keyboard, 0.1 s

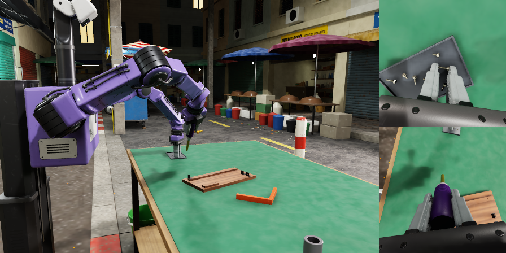R 4 204 1244, -13 77 63, 83 -26 49, 32. L -75 428 1675, 0 100 0, -35 0 -94, 18. Base. Camera 1203, 0 15 99, 100 0 0

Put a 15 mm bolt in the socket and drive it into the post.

R> x10 L> a2 s2 x4
